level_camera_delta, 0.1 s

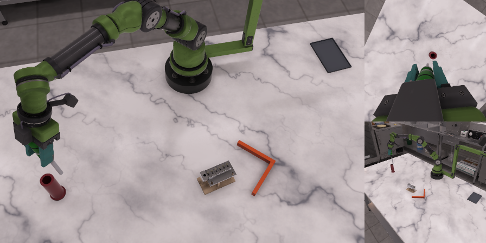R -341 810 381, -19 94 -28, -82 0 58, 39. Camera 1096, 0 86 50, 100 0 0

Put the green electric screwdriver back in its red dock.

R465507497499510501463
